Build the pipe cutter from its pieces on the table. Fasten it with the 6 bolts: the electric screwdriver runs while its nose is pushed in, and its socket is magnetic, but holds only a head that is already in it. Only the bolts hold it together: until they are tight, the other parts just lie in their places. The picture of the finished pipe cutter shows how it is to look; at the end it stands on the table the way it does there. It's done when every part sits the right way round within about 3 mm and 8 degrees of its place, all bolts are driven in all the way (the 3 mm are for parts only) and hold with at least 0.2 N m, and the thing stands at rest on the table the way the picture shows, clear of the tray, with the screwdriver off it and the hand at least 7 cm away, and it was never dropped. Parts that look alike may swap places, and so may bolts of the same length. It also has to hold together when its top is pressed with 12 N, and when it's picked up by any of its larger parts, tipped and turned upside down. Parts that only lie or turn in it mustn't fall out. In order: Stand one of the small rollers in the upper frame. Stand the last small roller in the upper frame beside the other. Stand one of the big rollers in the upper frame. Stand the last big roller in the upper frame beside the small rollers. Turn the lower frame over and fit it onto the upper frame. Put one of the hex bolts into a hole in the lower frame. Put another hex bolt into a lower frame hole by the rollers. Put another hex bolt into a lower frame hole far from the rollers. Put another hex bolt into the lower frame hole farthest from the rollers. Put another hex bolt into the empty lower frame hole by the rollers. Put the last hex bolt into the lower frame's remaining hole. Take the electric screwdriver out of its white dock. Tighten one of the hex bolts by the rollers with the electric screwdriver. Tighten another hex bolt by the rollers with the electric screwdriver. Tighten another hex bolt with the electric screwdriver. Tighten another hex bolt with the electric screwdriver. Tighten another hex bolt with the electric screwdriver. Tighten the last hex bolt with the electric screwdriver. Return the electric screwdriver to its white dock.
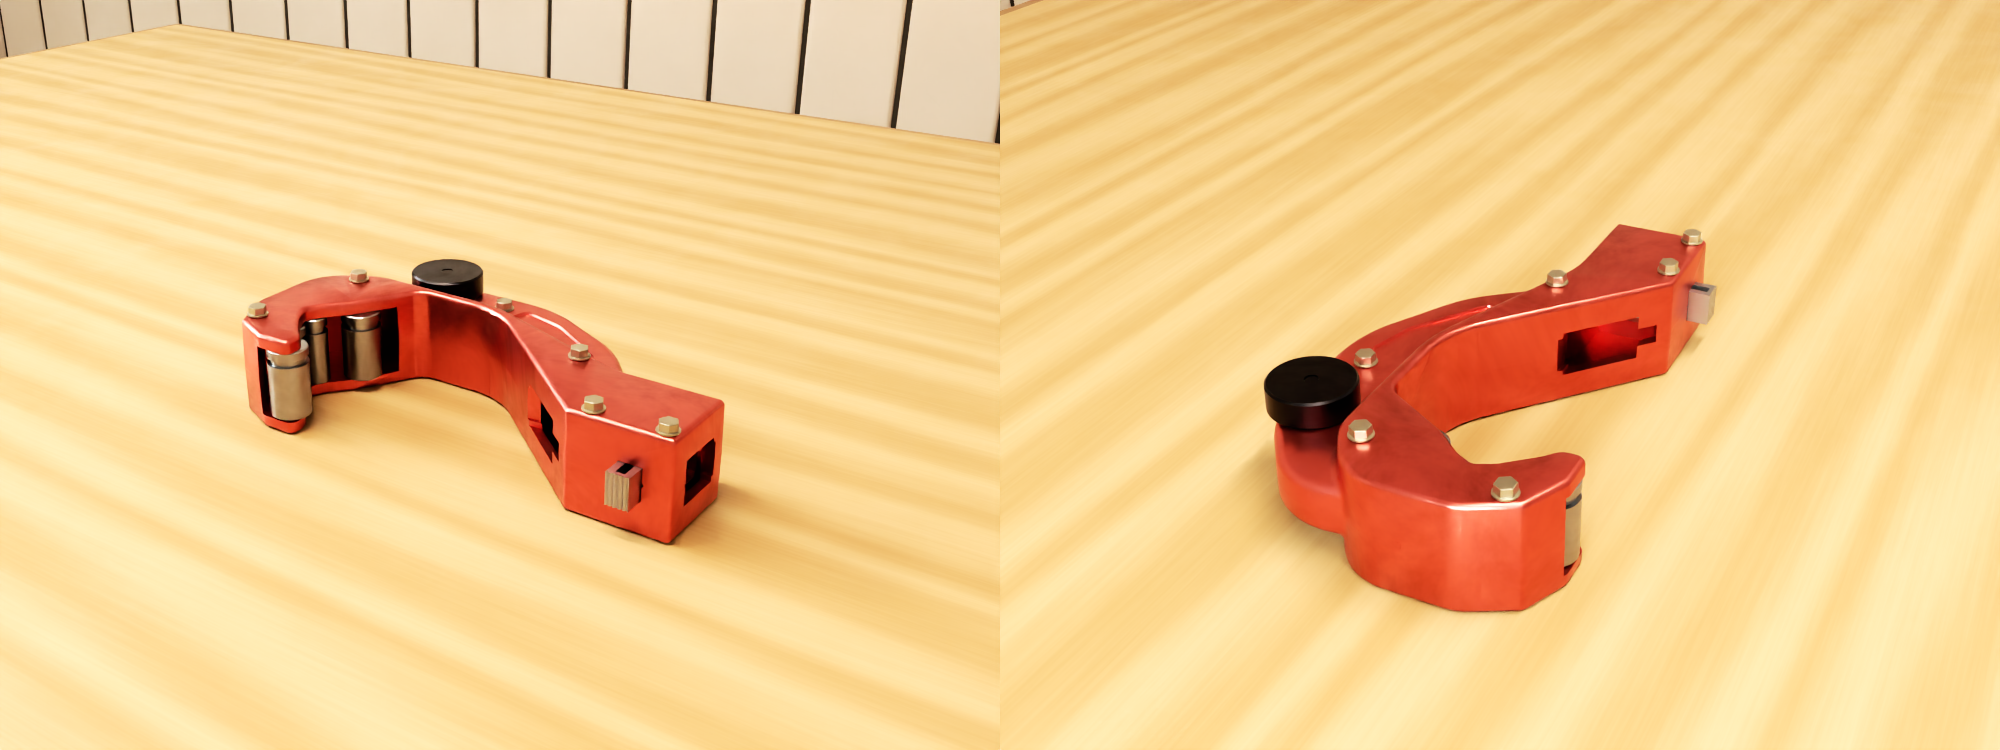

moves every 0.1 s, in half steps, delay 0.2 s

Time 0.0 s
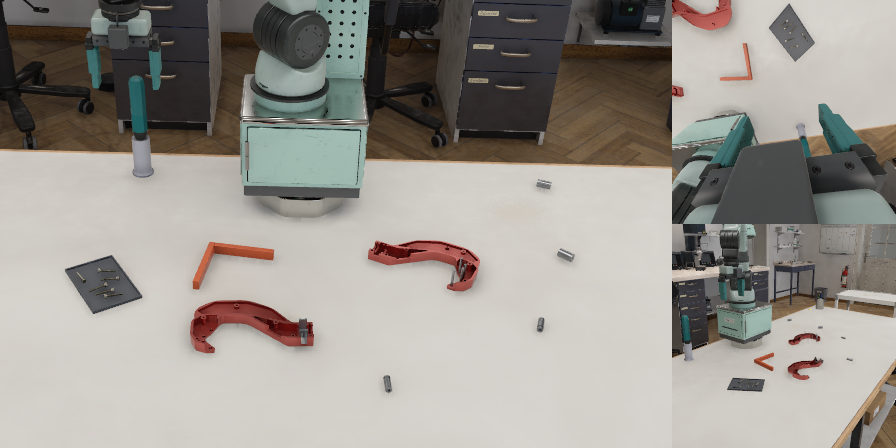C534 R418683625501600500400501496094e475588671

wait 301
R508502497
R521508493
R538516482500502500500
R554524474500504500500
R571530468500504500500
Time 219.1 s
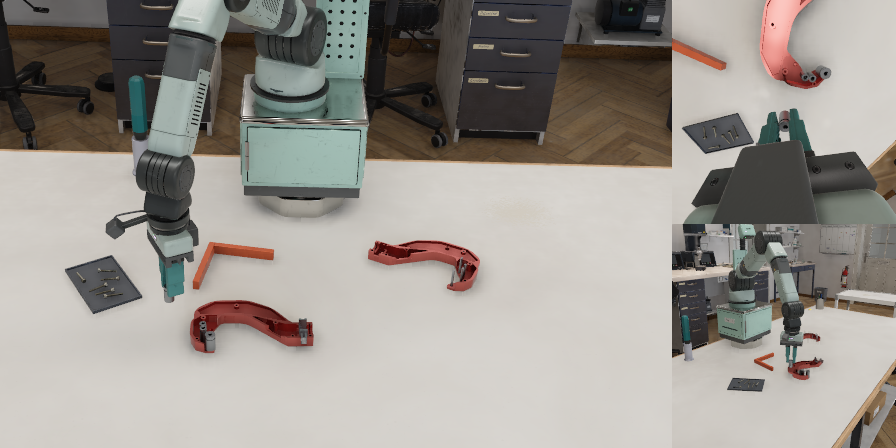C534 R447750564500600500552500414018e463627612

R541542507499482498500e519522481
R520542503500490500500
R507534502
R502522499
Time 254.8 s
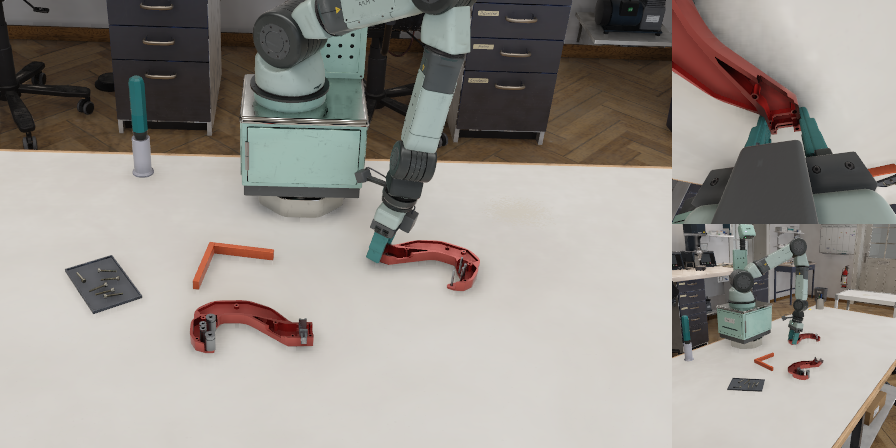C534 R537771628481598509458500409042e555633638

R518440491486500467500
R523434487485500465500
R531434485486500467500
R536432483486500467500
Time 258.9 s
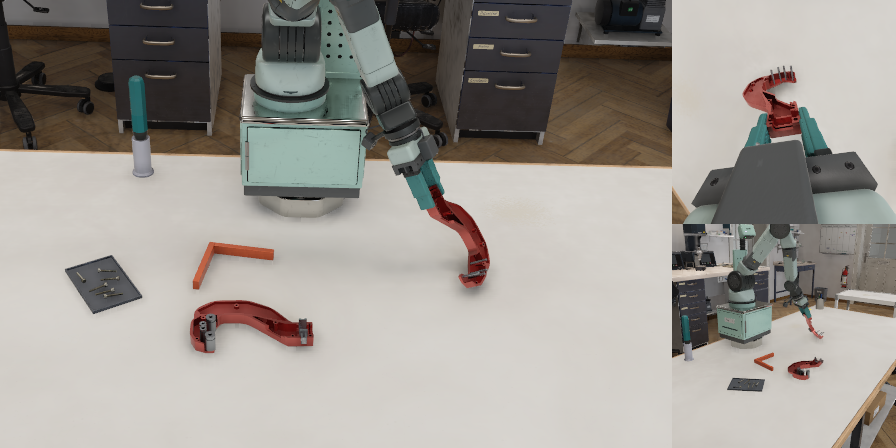C534 R560732617545587479458500409042e499608625

hold
hold
hold
hold
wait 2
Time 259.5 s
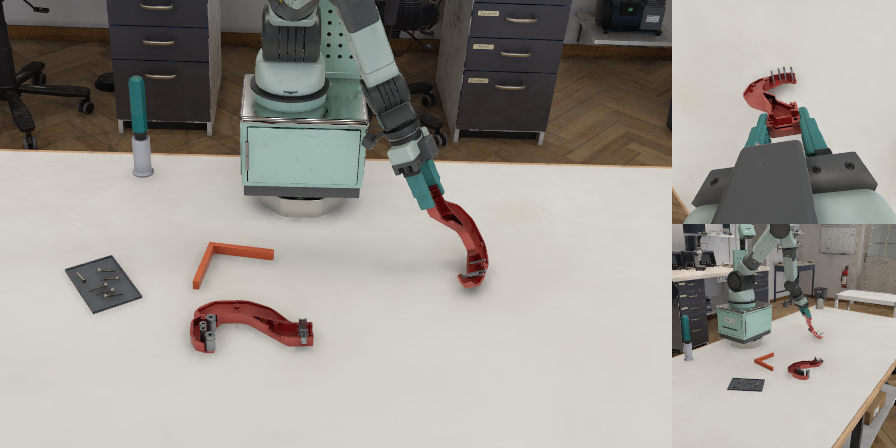C534 R560732617545587479458500409042e499608625

hold
hold
hold
hold
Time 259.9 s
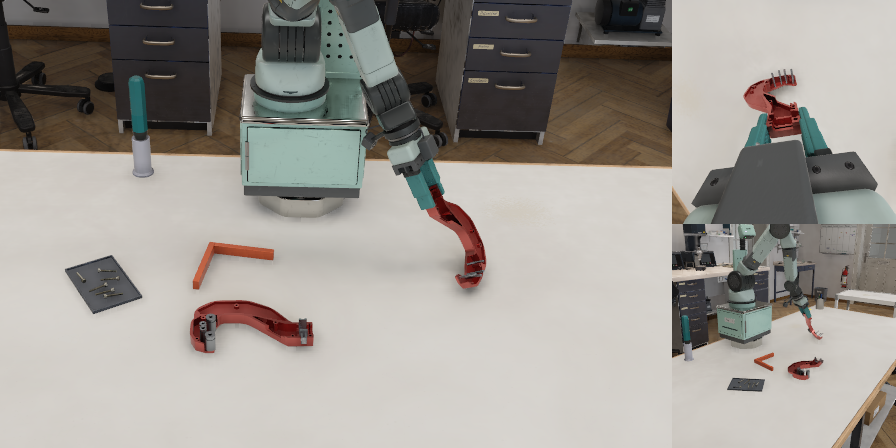C534 R560732617545587479458500409042e499608625

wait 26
R502498499500500500490
hold
R500500500
hold
R500498500
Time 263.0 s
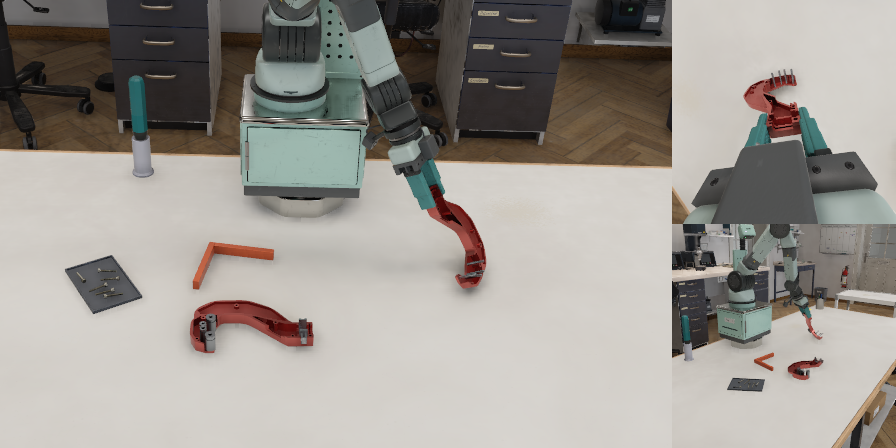C534 R561732617545587479458500409042e499607625

R500488500
R500472500
R503456501
R504442501
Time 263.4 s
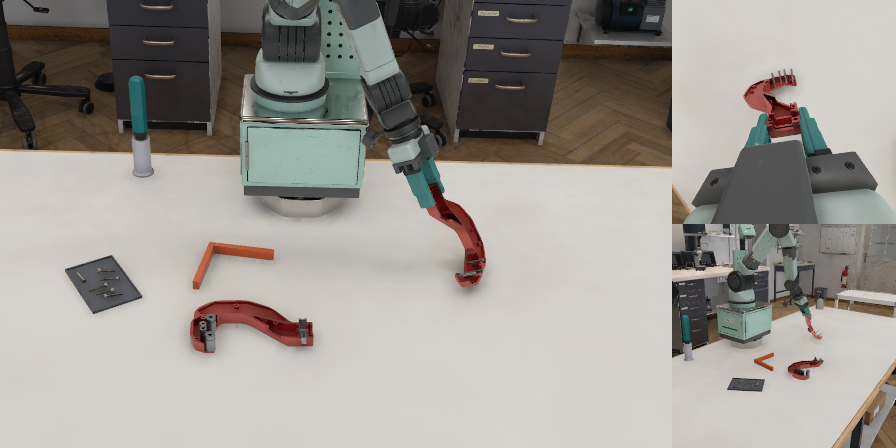C534 R560730617545587479458500409042e499607626

R503424497
R497414492500500500500
R484418485503502509500
R470436477509502518500
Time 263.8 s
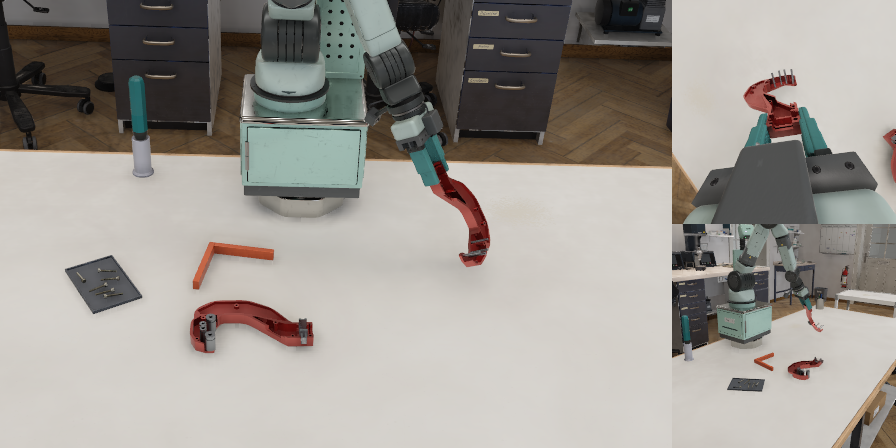C534 R561716617545587480458501409042e496597640

R456458461514502527500
R439482443517502536500
R429504438517504543500
R422516437521504546500
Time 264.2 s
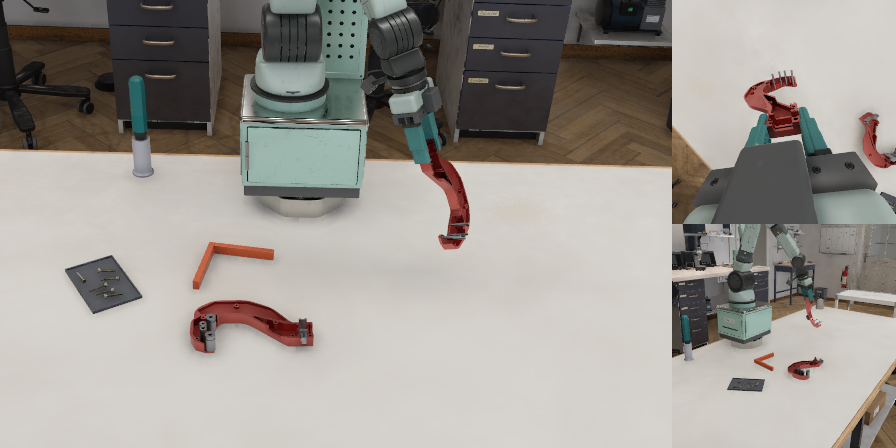C534 R553704610530595488457501410042e497590659

R419522435521504548500
R422524437521502546500
R430530440523502545500
R441536447522502543500
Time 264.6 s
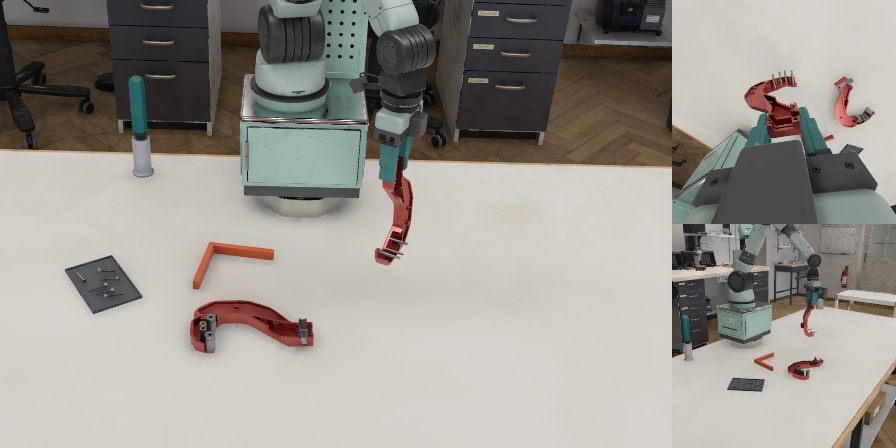C534 R536707597495600503455500411042e502594648

R458544455520502537500
R476552462518502532500
R496548476513500523500
R510540486508500516500
